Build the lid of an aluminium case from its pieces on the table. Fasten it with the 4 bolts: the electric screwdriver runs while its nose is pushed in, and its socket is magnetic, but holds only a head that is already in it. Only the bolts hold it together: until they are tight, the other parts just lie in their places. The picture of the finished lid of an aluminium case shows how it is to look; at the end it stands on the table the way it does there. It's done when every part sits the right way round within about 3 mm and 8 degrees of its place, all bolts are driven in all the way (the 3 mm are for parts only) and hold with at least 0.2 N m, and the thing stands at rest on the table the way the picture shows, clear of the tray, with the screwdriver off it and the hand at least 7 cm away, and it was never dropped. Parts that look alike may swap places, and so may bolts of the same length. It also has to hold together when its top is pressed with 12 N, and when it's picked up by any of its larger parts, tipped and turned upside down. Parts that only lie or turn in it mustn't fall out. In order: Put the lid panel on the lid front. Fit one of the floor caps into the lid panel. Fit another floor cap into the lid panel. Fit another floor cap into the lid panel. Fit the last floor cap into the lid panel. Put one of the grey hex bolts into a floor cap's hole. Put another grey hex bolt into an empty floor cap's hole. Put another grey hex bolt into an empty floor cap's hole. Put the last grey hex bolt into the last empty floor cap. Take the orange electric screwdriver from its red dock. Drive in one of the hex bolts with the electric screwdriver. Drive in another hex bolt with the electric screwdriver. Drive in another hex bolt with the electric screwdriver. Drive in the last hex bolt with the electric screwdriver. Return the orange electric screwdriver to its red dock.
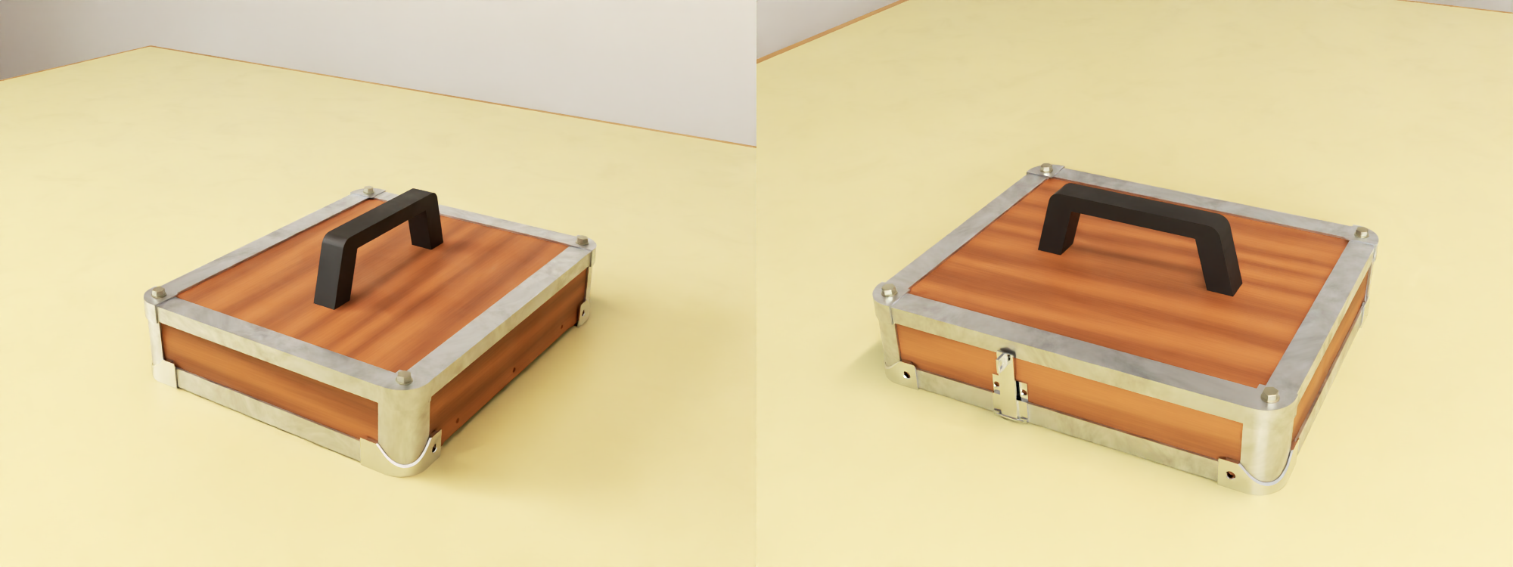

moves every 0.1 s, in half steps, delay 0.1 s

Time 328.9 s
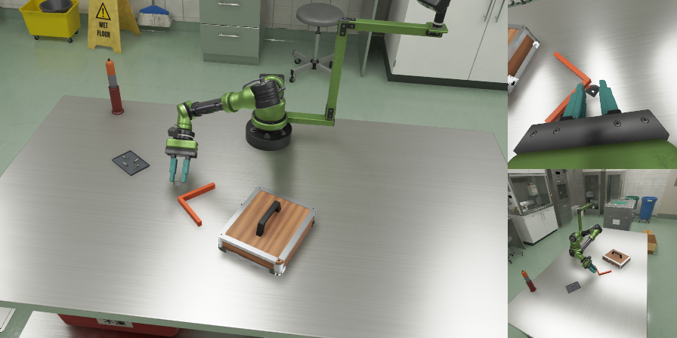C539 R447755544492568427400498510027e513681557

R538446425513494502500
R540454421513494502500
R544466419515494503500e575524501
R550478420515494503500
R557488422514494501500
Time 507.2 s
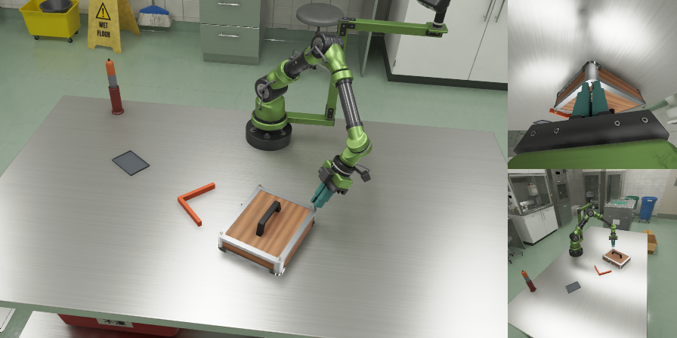C539 R552752519456589487534503406008e557658588

hold
R498504501
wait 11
R500502500
hold
hold
hold
hold
hold
R498502501
hold
R498502504
hold
R498502501
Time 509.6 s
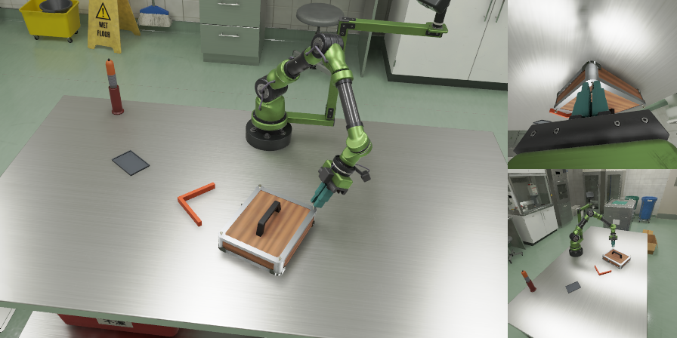C539 R552752519456589487534503406008e557658588

R496502498
hold
hold
R499502498
hold
R500504500
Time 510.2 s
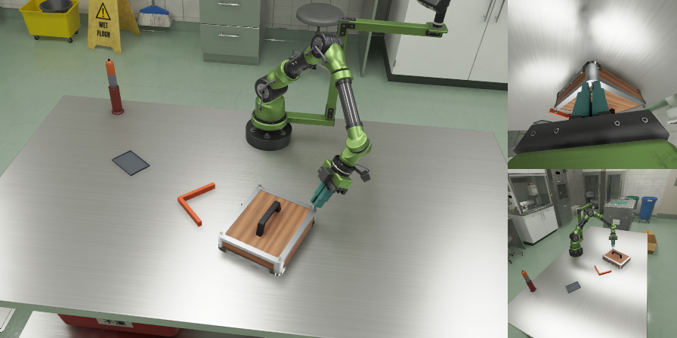C539 R552752519456589487534503406008e557658588

hold
hold
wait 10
R497500500
R497502500
hold
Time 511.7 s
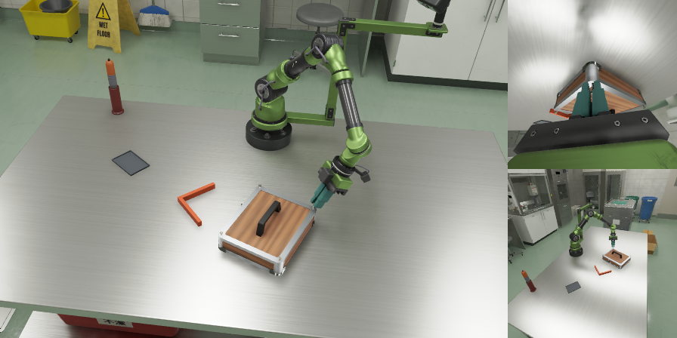C539 R552752519456589487534503406008e557659588

R497504500
hold
R500504500
R500504500
R500504500
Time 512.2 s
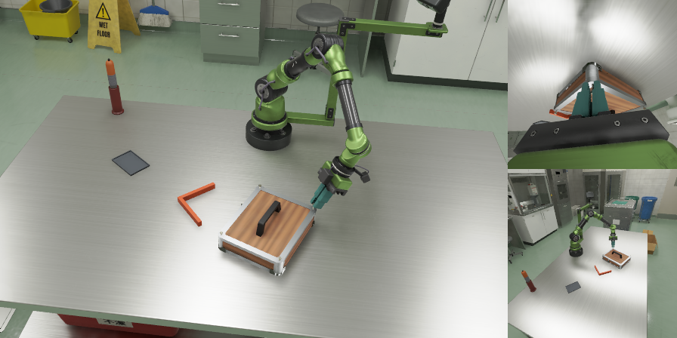C539 R552753519456589487534503406008e558659588

hold
hold
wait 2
Re508504503
hold
hold
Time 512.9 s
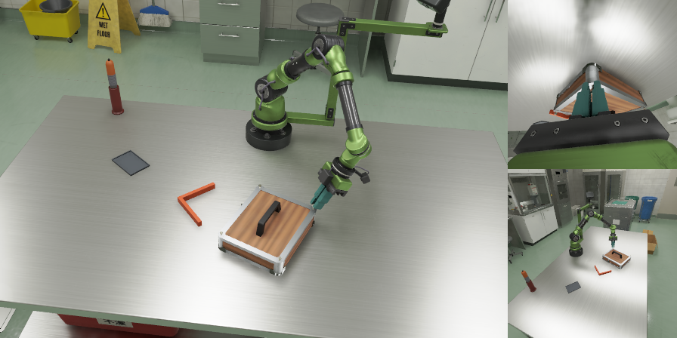C539 R552753519456589487534503406008e558659588

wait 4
R500502500
R500504500e495500494
R500506500
R499506498500500500515e492500491
R500504500500500500507
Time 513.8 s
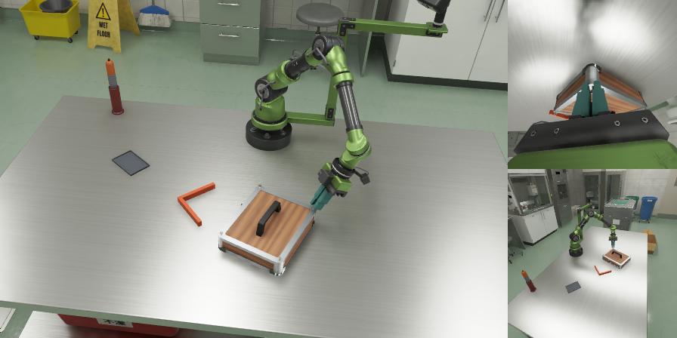C539 R552754519456589487534503406008e558660588

hold
hold
hold
hold
hold
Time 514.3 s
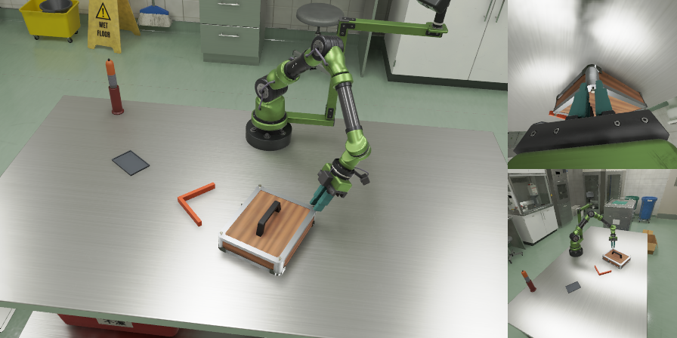C539 R552755519456589487534503406015e557659587

hold
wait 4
R500498500
R500492500
R503484500500500500515
R506478500
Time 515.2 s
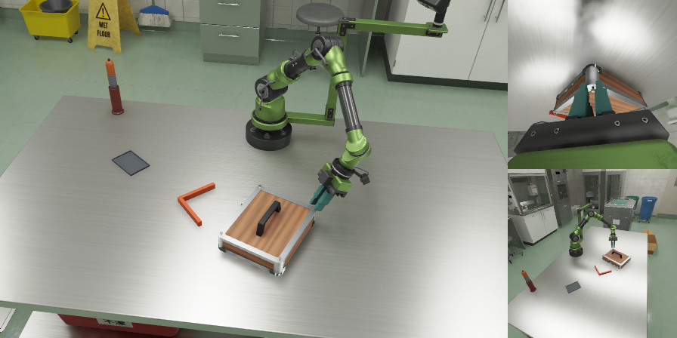C539 R552754519456589487534503406015e557659587

R507478502
R506482500
R503490500
R501496502
hold
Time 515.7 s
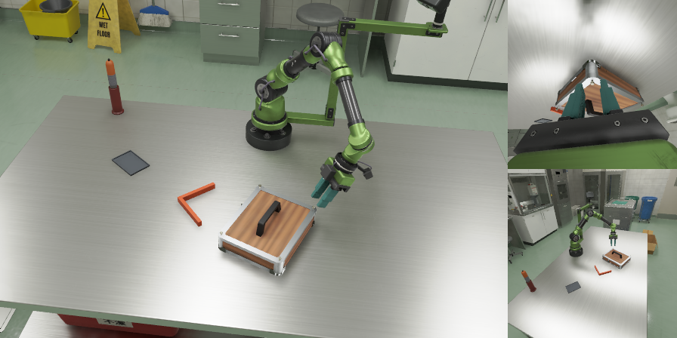C539 R553749519456589487534503406030e556658589

R500500500
hold
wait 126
R495500504500500500540
R487498509500502500500
R472496516
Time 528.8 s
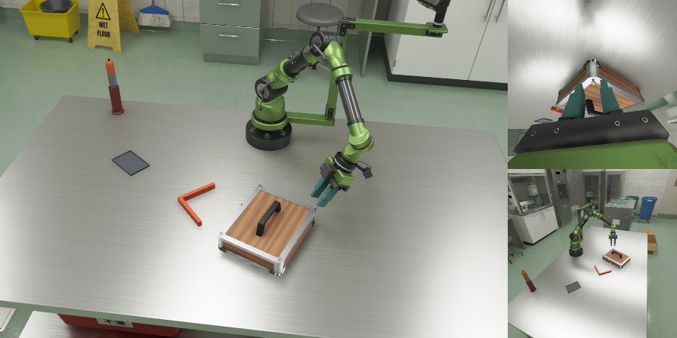C539 R553749520456589487534503406030e556657589

R454494527500504500500
R435490535500506500500
R419488544499506498500
R411488550500506497500
R410486555502506499500
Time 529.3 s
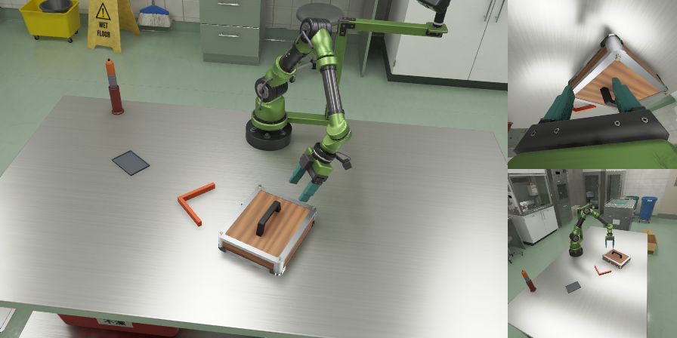C539 R536747529456589488530502405070e549650595

R415484558500506500500
R418484561500508500500
R422484565500508500500
R427484566499508498500
R430484566500508497500
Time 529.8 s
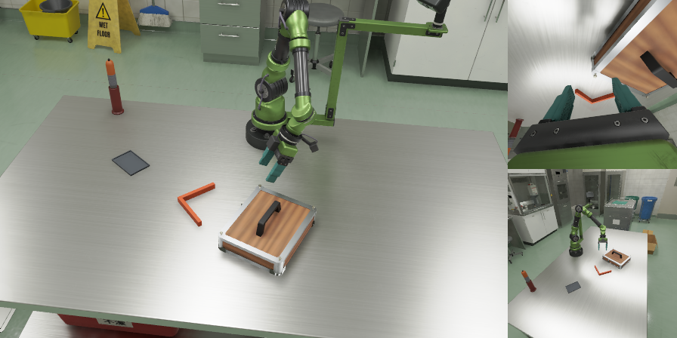C539 R514742545457590491524501403070e533641608

R430484569502510499500
R431480570500510500500
R433478569500510500500
R431476567502512499500
R427474566502512499500
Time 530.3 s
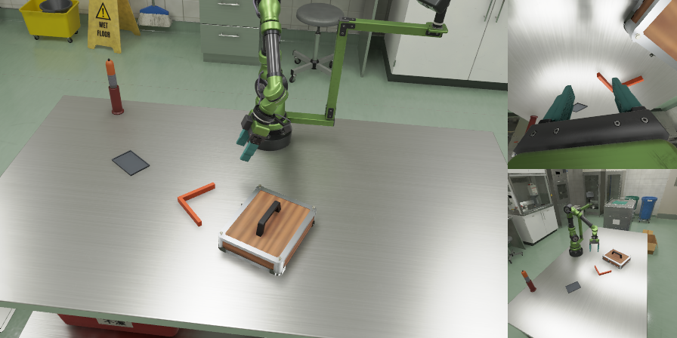C539 R495737564458591494516501401070e514638627

R423474561500512500500
R417474554500512500500
R412474548500512500500e482518558
R410472543500512500500
R411474540501512502500
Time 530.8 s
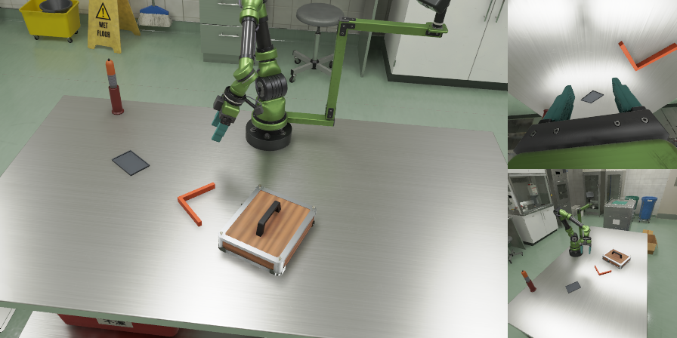C539 R473731579460591498505500400070e504643648

R408476540501510502500e503508521
R405478540500508500500
R405480543500508500500
R406482544501510502500e497500500
R408484543501508502500
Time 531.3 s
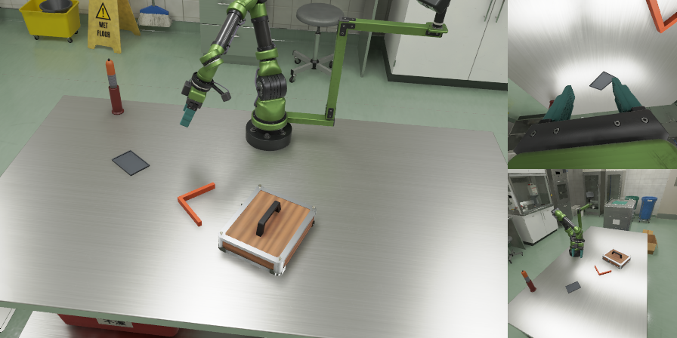C539 R447725591460592501496500400070e504645655

R409484545500506500500
R411482550500508500500e483504499
R415482552501508502500
R419486557500506503500
R423486561500506503500e475516517
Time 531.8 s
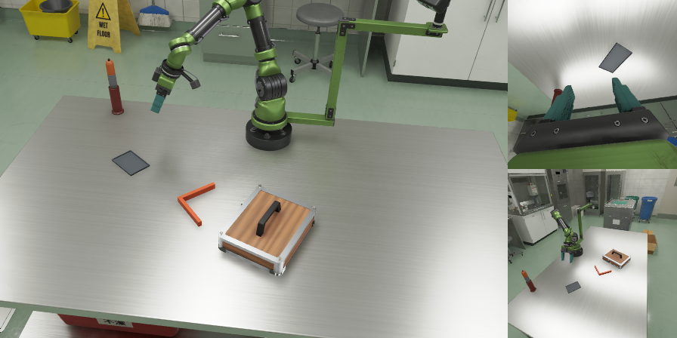C539 R424721605461592505489500401070e500646654

R423486564500506500500
R423486564500506500500
R427486569501506502500
R434486573501506502500
R438486578500506500500
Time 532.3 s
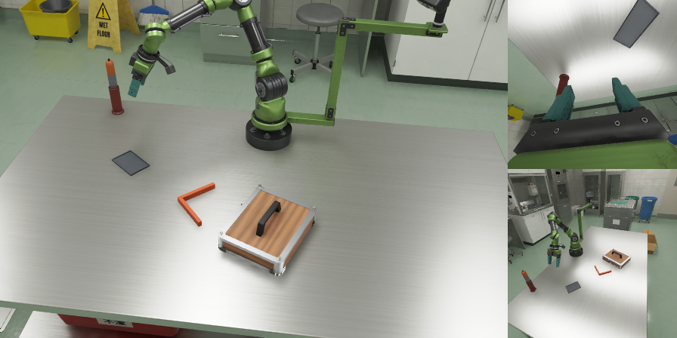C539 R403718623461592507484500401070e491651659

R442488582
R446488584501504502500
R447488586501506502500
R448488587498506501500
R453490583498504501500
